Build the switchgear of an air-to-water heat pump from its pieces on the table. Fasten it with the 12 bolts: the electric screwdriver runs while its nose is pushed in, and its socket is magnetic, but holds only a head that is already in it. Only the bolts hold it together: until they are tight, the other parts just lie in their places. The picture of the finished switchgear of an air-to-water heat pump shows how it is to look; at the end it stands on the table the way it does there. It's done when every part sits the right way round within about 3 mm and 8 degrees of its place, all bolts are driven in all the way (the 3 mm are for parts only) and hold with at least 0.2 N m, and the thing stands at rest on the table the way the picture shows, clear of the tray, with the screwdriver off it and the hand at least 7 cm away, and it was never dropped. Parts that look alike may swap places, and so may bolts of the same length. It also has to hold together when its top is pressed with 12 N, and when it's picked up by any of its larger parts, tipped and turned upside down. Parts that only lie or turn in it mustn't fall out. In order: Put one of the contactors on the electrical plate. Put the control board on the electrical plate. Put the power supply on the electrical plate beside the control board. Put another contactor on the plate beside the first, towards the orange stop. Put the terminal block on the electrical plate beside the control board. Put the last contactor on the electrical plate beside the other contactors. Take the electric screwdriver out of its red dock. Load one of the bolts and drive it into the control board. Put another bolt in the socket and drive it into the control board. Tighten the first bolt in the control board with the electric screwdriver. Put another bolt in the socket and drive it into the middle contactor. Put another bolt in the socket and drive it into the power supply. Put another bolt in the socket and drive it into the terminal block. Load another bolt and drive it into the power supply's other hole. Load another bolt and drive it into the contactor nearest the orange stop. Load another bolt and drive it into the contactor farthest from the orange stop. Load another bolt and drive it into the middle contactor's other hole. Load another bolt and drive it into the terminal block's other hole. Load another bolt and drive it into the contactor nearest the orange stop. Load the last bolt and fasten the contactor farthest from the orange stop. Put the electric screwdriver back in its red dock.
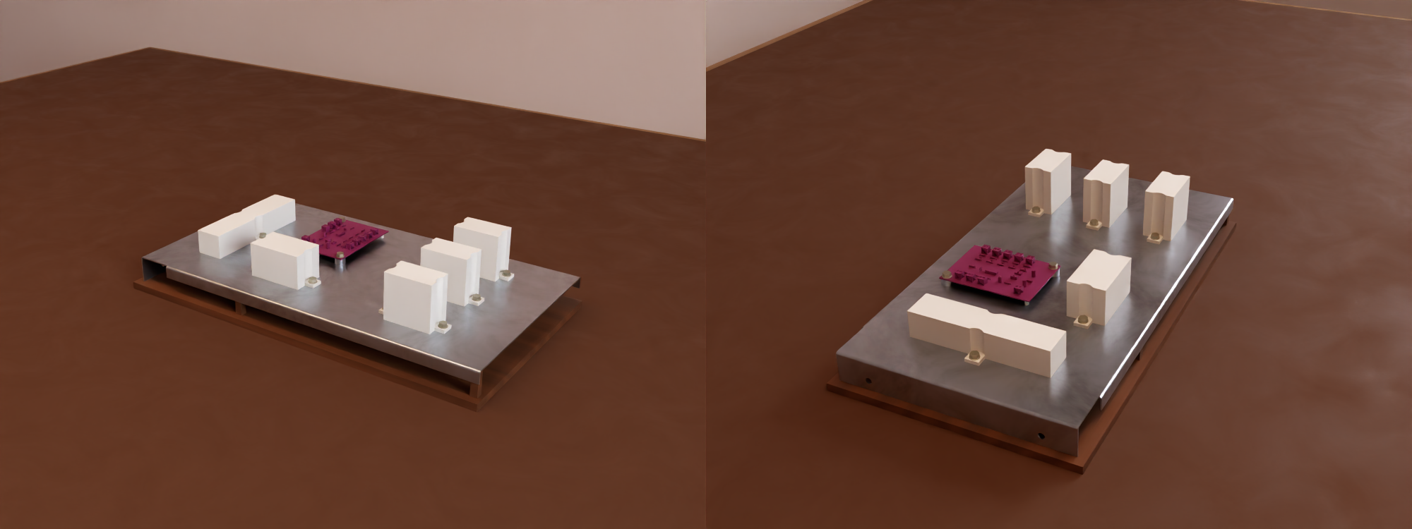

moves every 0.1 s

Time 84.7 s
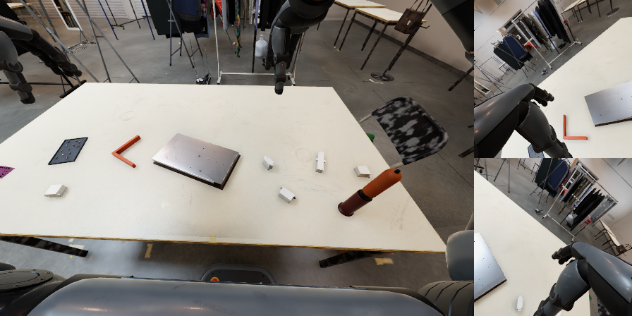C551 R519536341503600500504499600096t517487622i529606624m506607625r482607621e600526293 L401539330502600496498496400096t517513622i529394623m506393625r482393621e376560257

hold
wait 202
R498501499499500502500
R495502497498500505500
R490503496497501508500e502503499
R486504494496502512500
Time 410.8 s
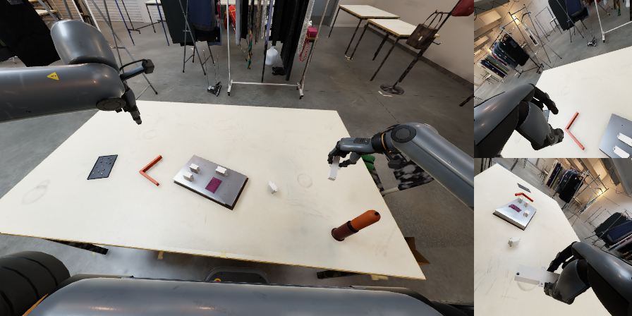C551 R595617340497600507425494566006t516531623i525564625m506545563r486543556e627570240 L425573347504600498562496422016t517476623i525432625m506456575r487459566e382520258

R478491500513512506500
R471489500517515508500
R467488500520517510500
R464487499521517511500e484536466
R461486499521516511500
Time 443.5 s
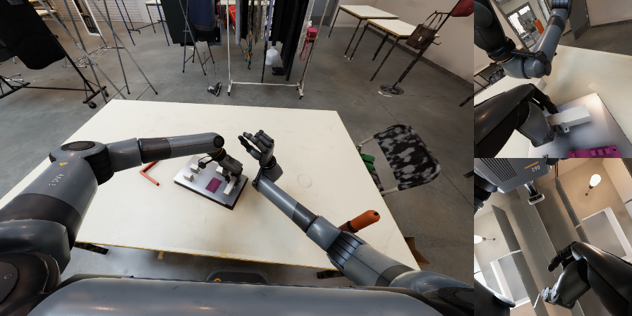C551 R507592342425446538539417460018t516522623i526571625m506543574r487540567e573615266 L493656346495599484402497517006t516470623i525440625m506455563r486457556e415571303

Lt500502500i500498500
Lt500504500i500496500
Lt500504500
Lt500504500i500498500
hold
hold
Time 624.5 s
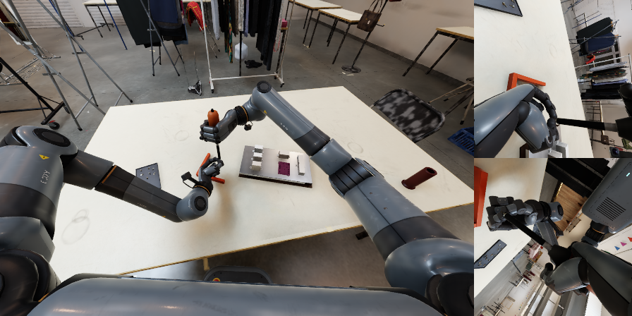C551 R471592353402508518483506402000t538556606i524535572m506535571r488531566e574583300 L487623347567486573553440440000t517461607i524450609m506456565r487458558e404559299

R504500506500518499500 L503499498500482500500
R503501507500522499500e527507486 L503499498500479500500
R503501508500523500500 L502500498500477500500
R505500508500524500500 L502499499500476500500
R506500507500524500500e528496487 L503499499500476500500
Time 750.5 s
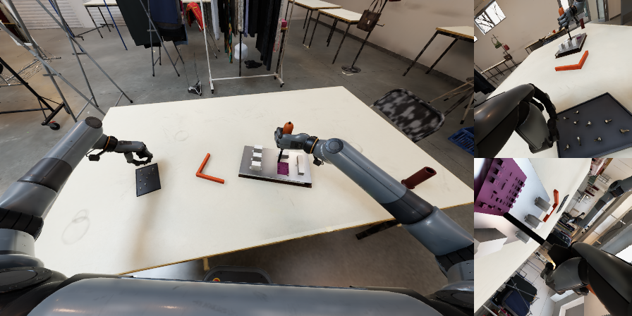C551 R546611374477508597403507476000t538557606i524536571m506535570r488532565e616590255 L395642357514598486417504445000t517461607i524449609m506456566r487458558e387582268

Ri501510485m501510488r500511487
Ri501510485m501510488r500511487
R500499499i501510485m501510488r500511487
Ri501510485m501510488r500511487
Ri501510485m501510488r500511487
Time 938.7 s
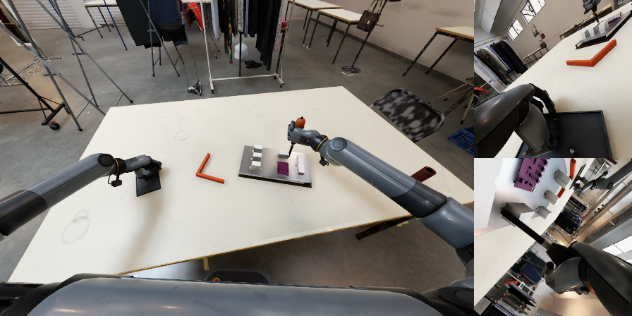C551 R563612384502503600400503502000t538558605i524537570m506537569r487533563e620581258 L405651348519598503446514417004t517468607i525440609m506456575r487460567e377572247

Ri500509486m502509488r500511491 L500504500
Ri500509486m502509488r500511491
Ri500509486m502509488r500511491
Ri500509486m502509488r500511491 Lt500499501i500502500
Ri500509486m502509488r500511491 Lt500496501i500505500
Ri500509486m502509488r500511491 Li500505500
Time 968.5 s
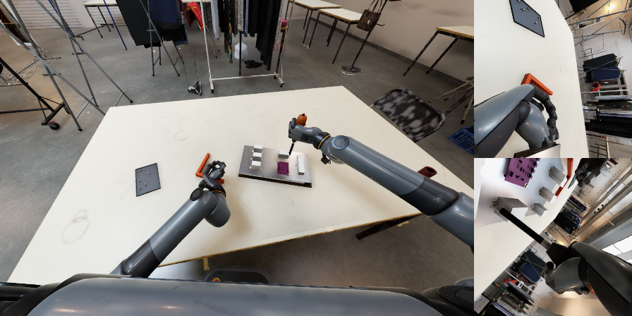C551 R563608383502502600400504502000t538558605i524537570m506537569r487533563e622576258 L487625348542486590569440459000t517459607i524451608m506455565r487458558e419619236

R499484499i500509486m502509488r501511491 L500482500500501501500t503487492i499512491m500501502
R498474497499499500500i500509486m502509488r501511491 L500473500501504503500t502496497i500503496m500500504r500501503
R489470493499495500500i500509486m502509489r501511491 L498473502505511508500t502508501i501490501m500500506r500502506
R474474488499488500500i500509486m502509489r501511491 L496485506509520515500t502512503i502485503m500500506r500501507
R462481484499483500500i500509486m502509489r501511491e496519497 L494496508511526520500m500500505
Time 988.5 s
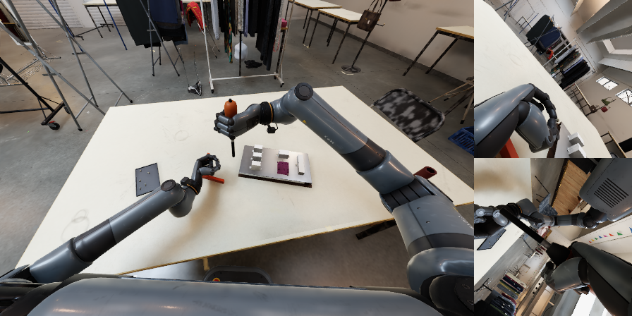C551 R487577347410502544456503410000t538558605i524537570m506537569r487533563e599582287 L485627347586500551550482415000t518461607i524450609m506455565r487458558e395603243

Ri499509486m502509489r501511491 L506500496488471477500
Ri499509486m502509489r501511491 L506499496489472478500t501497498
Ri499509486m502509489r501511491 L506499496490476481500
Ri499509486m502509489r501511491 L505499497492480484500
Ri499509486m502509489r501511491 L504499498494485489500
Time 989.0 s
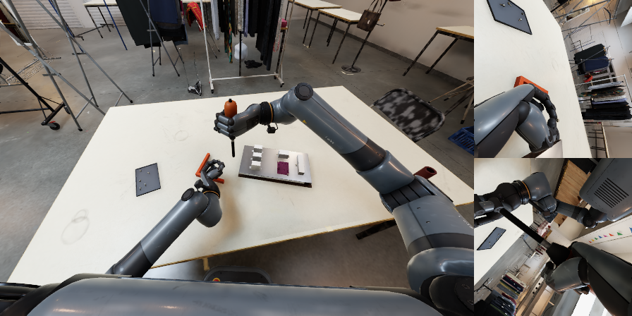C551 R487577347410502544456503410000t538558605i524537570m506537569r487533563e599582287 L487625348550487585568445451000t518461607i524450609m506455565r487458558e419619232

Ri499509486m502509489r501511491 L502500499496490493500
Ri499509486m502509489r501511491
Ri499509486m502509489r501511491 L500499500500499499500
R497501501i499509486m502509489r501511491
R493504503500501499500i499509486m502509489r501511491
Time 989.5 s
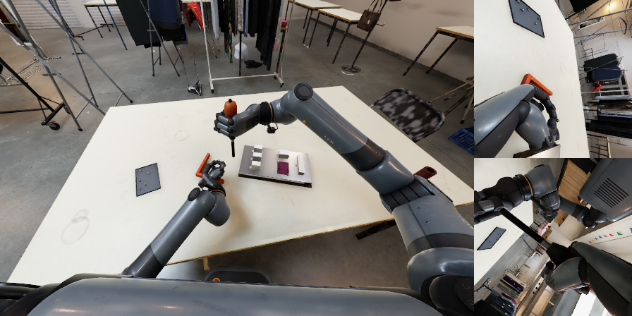C551 R486577348410502544456503410000t538558605i524537570m506537569r487533563e598582288 L487625348542487590569439460000t518461607i524450609m506455565r487458558e425621231

R486507507i499509486m502509489r501511491
R480509511i499509486m502509489r501511491
R476512514500501500500i499509486m502509489r501511491e480502513
R475516515i499509486m502509489r501511491
R481516511i499509486m502509489r501511491
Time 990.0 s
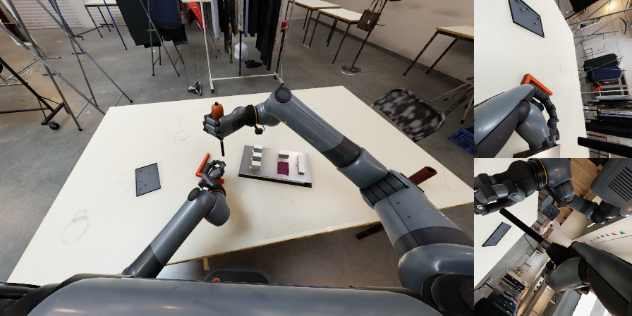C551 R476583354411502545455503411000t538558605i524537570m506537569r487533563e589584293 L487625348542487590569439460000t518461607i524450609m506455565r487458558e425621231

R488516506499501499500i499509486m502509489r501511491
R494513503i499509486m502509489r501511491
R498510500i499509486m502509489r501511491
R500505499i499509486m502509489r501511491
Ri499509486m502509488r501511491
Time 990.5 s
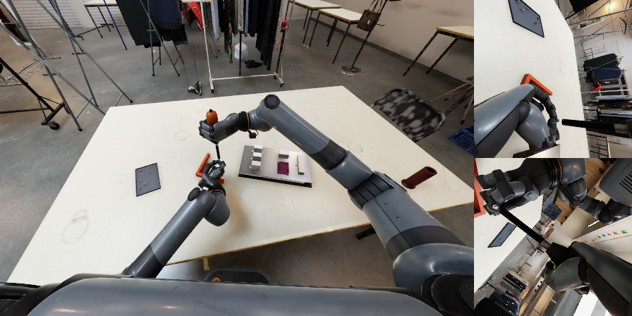C551 R472590356411502546454503411000t538558605i524537570m506537569r487533563e585587293 L487625348542487590569439460000t518461607i524450609m506455565r487458558e425621231

Ri499509486m502509488r501511491
Ri499509486m502509489r501511491
Ri499509486m502509489r501511491
Ri499509486m502509489r501511491
Ri499509486m502509489r501511491
Ri499509486m502509489r501511491
Ri499509486m502509489r501511491
Ri499509486m502509489r501511491
Ri499509486m502509489r501511491
Ri499509486m502509489r501511491
Ri499509486m502509489r501511491
Ri499509486m502509489r501511491
Ri499509486m502509489r501511491
Ri499509486m502509489r501511491
Ri499509486m502509489r501511491
Ri499509486m502509489r501511491
Ri499509486m502509489r501511491
Ri499509486m502509489r501511491
Ri499509486m502509489r501511491
Ri499509486m502509489r501511491
Ri499509486m502509489r501511491
Ri499509486m502509489r501511491
Ri499509486m502509489r501511491
Ri499509486m502509489r501511491
Ri499509486m502509489r501511491
Ri499509486m502509489r501511491
Ri499509486m502509489r501511491
Ri499509486m502509489r501511491
Ri499509486m502509489r501511491
Ri499509486m502509489r501511491
Ri499509486m502509489r501511491 L501498500502500500500
Ri499509486m502509488r501511491 L503497500503500500500
Ri499509486m502509488r501511491 L504496500504500500500
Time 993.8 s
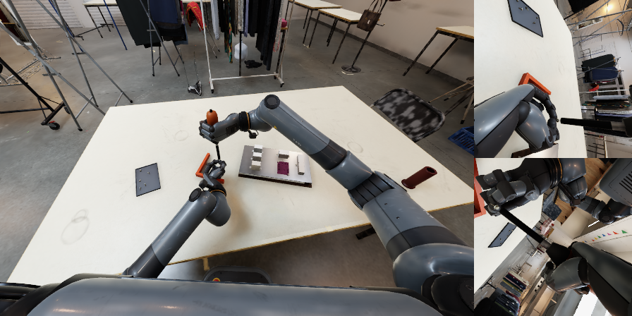C551 R472590356411502546454503411000t538558605i524537570m506536569r487533563e585587293 L488624348542484590569441458000t518461607i524450609m506455565r487458558e425621231

Ri499509486m502509489r501511491 L503496499505500500500
Ri499509486m502509489r501511491 L502496499
Ri499509486m502509489r501511491 L501497499
Ri499509486m502509489r501511491 L499498499
Ri499509486m502509489r501511491 L498498498
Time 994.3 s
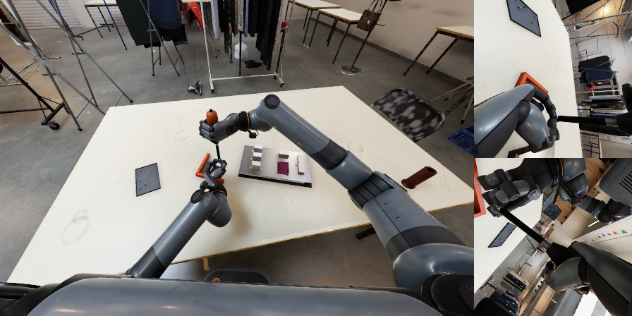C551 R472589356411503546454503411000t538558605i524537570m506536569r487533563e585587293 L488623348542481589569442456000t518461607i524450609m506455565r487458558e426621231

Ri499509486m502509489r501511491 L497498499t501496498
Ri499509486m502509489r501511491 L497498500
Ri499509486m502509489r501511491 L499499501
Ri499509486m502509489r501511491 L501499502
R500500500i499509486m502509489r501511491
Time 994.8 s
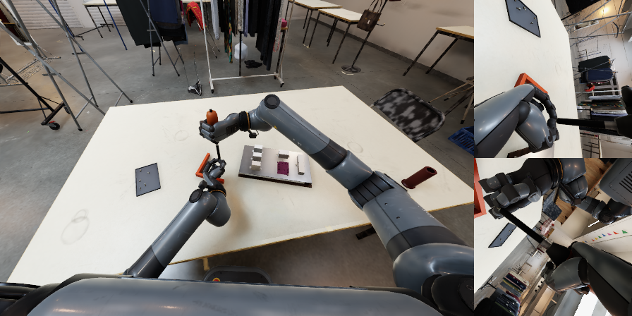C551 R472589356411503546454503411000t538558605i524537569m506536569r487533563e585587293 L487622348542481589569442456000t517461607i524450609m506455565r487458558e425621231

Ri499509486m502509489r501511491 L502499501
R499500499500500500500i499509487m502509489r501511491 L502499500
Ri499509487m502509489r501511491 L502499498
Ri499509487m502509489r501511491 L500498498500503500500
Ri499509487m502509489r501511491 L499498500500507500500
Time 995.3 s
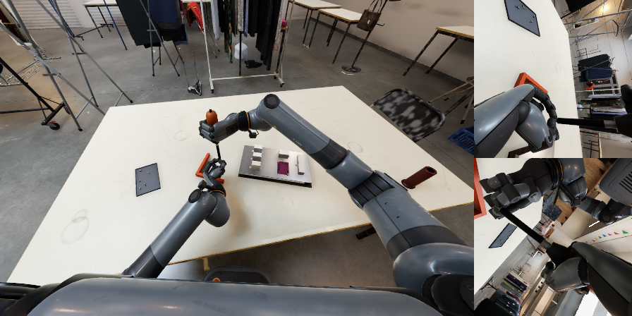C551 R472590356411503546454503411000t538558605i524537569m506536569r487533563e585587294 L488622348544481588567442454000t517460607i524450609m506455565r487458558e424621231

R499500498500493500500i499509487m502509489r501511491e492498505 L498499500500511500500
R497500494500482500500i499509487m502509489r501511491 L497499500499514501500
R496500491500476501500i499509487m502509489r501511491e467499514 L497499500498519502500
R497500490500475501500i499509486m502509489r501511491 L497499500498523502500
R497499493500484500500i499509486m502509489r501511491e473500508 L498498500498515501500
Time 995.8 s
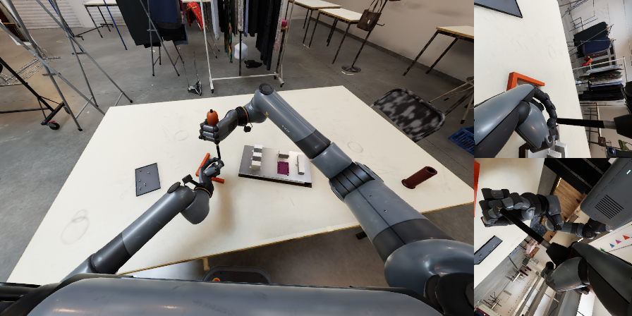C551 R471589352401503514486503401000t538558605i524537570m506536569r487533563e574585299 L487622347570484570551442436000t517460607i524450609m506455565r487458558e405612237

R498499499500498500500i499509487m502509489r501511491 L499498499498501501500
R501499503500510500500i499509487m502509489r501511491 L502498497499490502500
R503499506501517500500i499509487m502509489r501511491 L504498498500483501500
R503500508501521500500i499509486m502509488r501511491 L503499499500479500500
R504501509501523500500i499509486m502509488r501511491 L502501499500477500500
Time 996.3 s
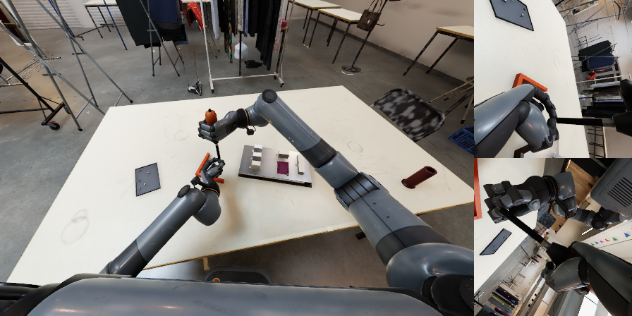C551 R471590355408504538462503408000t538558605i524537570m506536569r487533563e577590295 L487622348551486585565442452000t517460607i524449609m506455565r487458558e415617234

R505500509501523501500i499509487m502509489r501511491 L502500499500476500500
R506499508501524501500i499509487m502509489r501511491 L503500499500475500500e552513499
R508500507500525500500i499509486m502509489r501511491 L503500499500474500500e542508515
R508500507501525500500i499509486m502509489r501511491 L503499499500474500500e536505524
R505500503i499509486m502509489r501511491 L502499500500484500500
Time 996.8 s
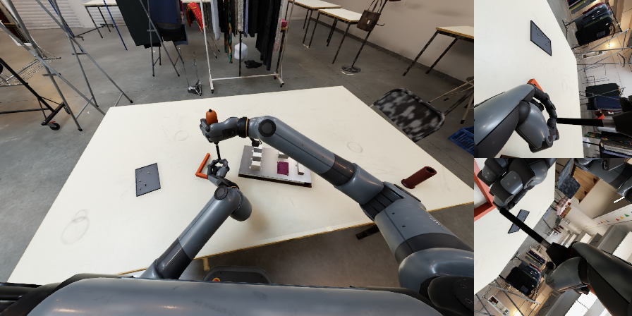C551 R475590359432504574427504432000t538558605i524537569m506536569r487533563e591590288 L488622349510486599580442484000t517460607i524449609m506455565r487458558e438624237

R501499498501500501500i499509486m502509489r501511491 L500498500500498500500
R496500495500489500500i499509486m502509489r501511491 L498499499500510500500
R493500493500481500500i499509487m502509489r501511491 L497499500500519500500
R493499492500478500500i499509487m502509489r501511491e478504510 L496499500500523500500t502497498
R493499492499477500500i499509486m502509489r501511491 L496499500500524500500
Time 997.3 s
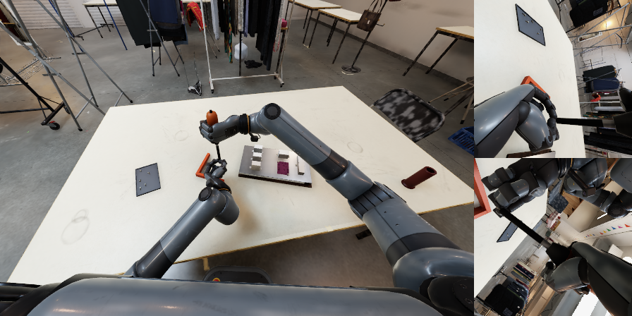C551 R473590356415503553447504415000t538558605i524537570m506536569r487533563e586592289 L487622348535486593573442464000t517460607i524450609m506455565r487458558e427622236

R495499492499477500500i499509486m502509489r501511491 L498498500500523500500
R496499491499478500500i499509486m502509489r501511491 L498498500500522500500
R498499493500484500500i499509487m502509489r501511491 L498498500500515500500
Ri499509487m502509489r501511491 L499499500500507500500
Ri499509487m502509489r501511491
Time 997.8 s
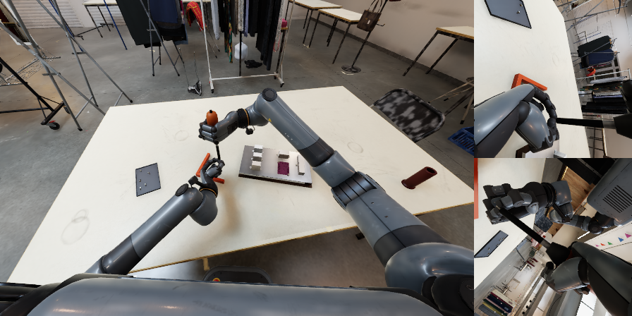C551 R471590353404503528472503404000t538558605i524537570m506536569r487533563e576590295 L487622347558486580561442446000t517460607i524450609m506455565r487458558e410614237

Ri499509486m502509489r501511491
R500500500i499509486m502509489r501511492
Ri499509487m502509489r501511492
Ri499509487m502509489r501511492 Lt502497499
Ri499509486m502509489r501511491 Li500503499r500500501
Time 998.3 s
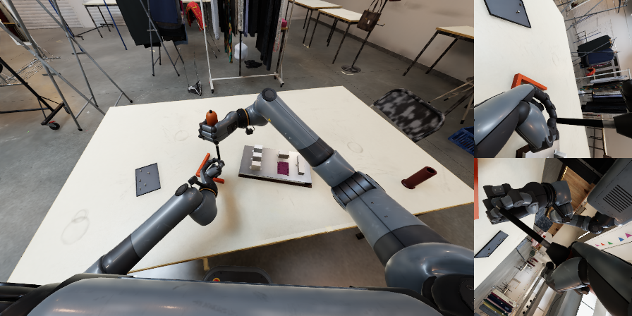C551 R471590353404503528472503404000t538558605i524537570m506536569r487533563e576590295 L487622347558486580561442446000t517460607i524450609m506455565r487458558e409614237

Ri499509486m502509489r501511491 L500501500500499500500t501498499m500501501
Ri499509486m502509489r501511491 L500502500500495500500i500502499m500501502r500500502
Ri499509487m502509489r501511491 L501504499500491500500t501499499m500501503r500501502
Ri499509487m502509489r501511491 L502506499500488500500r500501502
Ri499509487m502509489r501511491 L502508499500487500500m500500502
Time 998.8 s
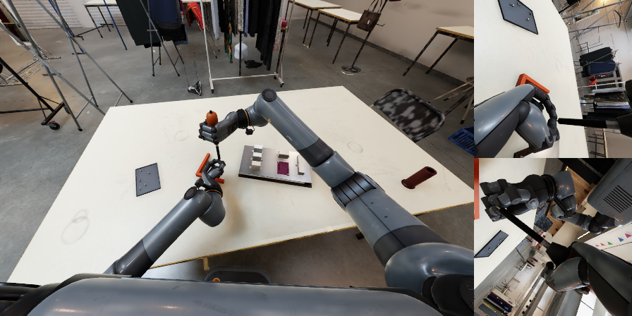C551 R471590353404502528472503404000t538558605i524537570m506536569r487533563e576590295 L487624348546486587568442455000t518461607i524450609m506456568r487459561e417618235

Ri499509486m502509489r501511491 L502508499500486500500m500500502r500500502e528511498
Ri499509486m502509489r501511491e502497502 L501506499500488500500t500499500
Ri499509487m502509489r501511491 L501503499500493500500
Ri499509487m502509489r501511491
Ri499509487m502509489r501511491
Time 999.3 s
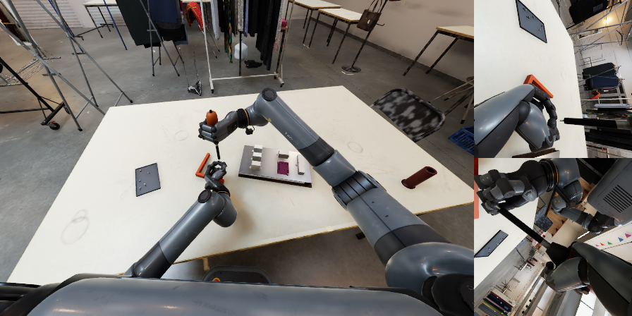C551 R471590353404502528472503404000t538558605i524537570m506536569r487533563e576589295 L487626348534486593573442464000t518461607i524450609m506456570r487459563e426622235

Ri499509486m502509489r501511491 L500500500
Ri499509486m502509489r501511491
Ri499509487m502509489r501511491
Ri499509487m502509489r501511492
Ri499509487m502509489r501511492 Lm500500501
Ri499509486m502509489r501511491
Ri499509486m502509489r501511491
Ri499509486m502509489r501511491
Ri499509487m502509489r501511491
Ri499509487m502509489r501511491
Ri499509486m502509489r501511491
Ri499509486m502509489r501511491
Ri499509487m502509489r501511491
Ri499509487m502509489r501511491
Ri499509487m502509489r501511491
Ri499509486m502509489r501511491
Ri499509486m502509489r501511492
Ri499509487m502509489r501511492
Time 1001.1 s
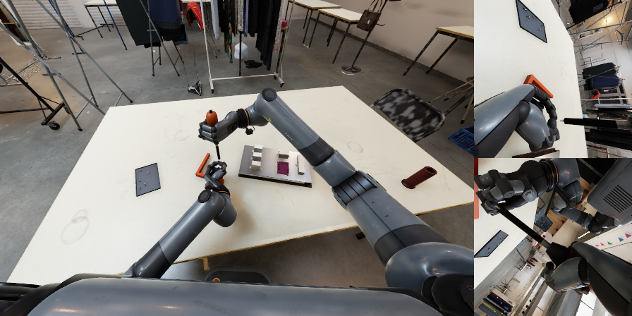C551 R471590353404502528472503404000t538558605i524537570m506536569r487533563e576589295 L487626348534486593573442464000t518461607i524450609m506456571r487459563e426622235

Ri499509487m502509489r501511491
Ri499509486m502509489r501511491
Ri499509486m502509489r501511491
Ri499509486m502509489r501511491
Ri499509487m502509489r501511491
Ri499509487m502509489r501511491
Ri499509487m502509489r501511491
Ri499509486m502509489r501511491
Ri499509486m502509489r501511491
Ri499509487m502509489r501511491
Ri499509487m502509489r501511491
Ri499509486m502509489r501511491
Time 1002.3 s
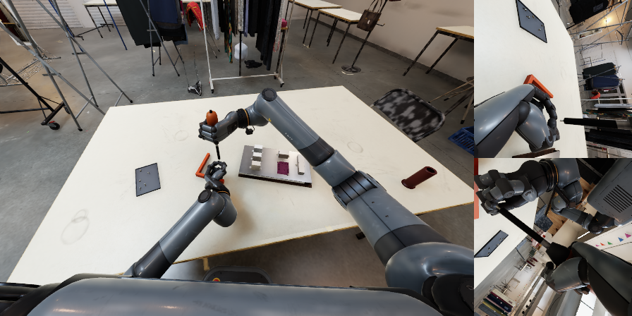C551 R471590353404502528472503404000t538558605i524537570m506536569r487533563e576589295 L487626348534486593573442464000t518461607i524450609m506456571r487459563e426622235

Ri499509486m502509489r501511491
Ri499509487m502509489r501511492
Ri499509487m502509489r501511492
Ri499509486m502509489r501511491
Ri499509486m502509489r501511491
Ri499509486m502509489r501511491
Ri499509487m502509489r501511491
Ri499509487m502509489r501511491
Ri499509487m502509489r501511491
Ri499509486m502509489r501511491
Ri499509486m502509489r501511491
Ri499509487m502509489r501511491
Ri499509487m502509489r501511491
Ri499509487m502509489r501511491
Ri499509486m502509489r501511491
Ri499509486m502509489r501511491
Ri499509487m502509489r501511492
Ri499509487m502509489r501511492
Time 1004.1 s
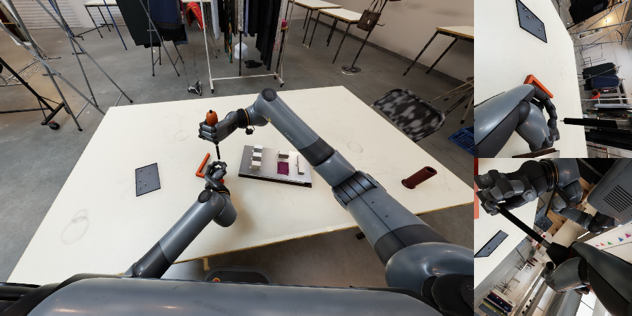C551 R471590353404502528472503404000t538558605i524537570m506536569r487533563e576589295 L487626348534486593573442464000t518461607i524450609m506456571r487459563e426622235

Ri499509486m502509489r501511491
Ri499509486m502509489r501511491
Ri499509486m502509489r501511491
Ri499509487m502509489r501511491
Ri499509487m502509489r501511491
Ri499509487m502509489r501511491
Ri499509486m502509489r501511491
Ri499509486m502509489r501511491
Ri499509487m502509489r501511491
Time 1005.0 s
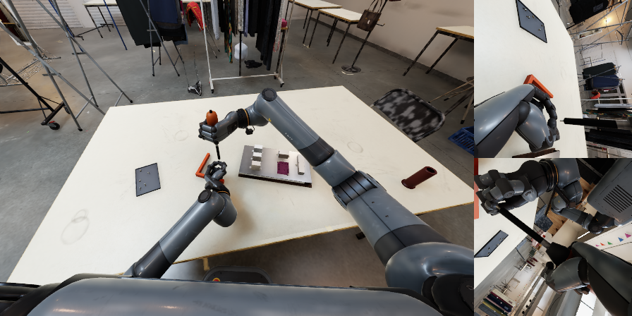C551 R471590353404502528472503404000t538558605i524537570m506536569r487533563e576589295 L487626348534486593573442464000t518461607i524450609m506456571r487459563e426622235

Ri499509487m502509489r501511491
Ri499509487m502509489r501511491
Ri499509486m502509489r501511491
Ri499509486m502509489r501511491
R500496499i499509487m502509489r501511491 L496500499498500500500i500500499r500500501
R501491499i499509487m502509489r501511491 L491500499496500501500t500503500i501495500m500500502r500501502
R508490501500503499500i499509486m502509489r501511492 L481500499491499504500t500506500i501490500m500500503r500501504
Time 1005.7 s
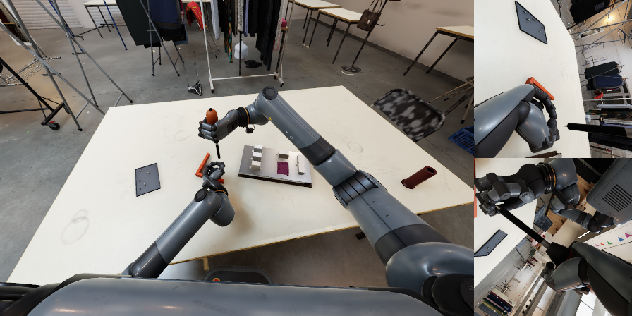C551 R471587353404502529471503404000t538558605i524537570m506536569r487533563e577589295 L485626348534491594574441467000t518462607i524447608m506457572r487460564e425621234

R519493503500508499500i499509486m502509489r501511492 L470500500486498506500t500507500i501490500m500500503
R531499505500514500500i499509487m502509489r501511491e532506481 L461499500482498507500i501494500
R540503507500517500500i499509487m502509489r501511491 L455496499478498508500
R543506508500519500500i499509486m502509489r501511491e538506470 L454496498476498509500
R543506508500519501500i499509486m502509489r501511491 L455497499476498509500e518507491
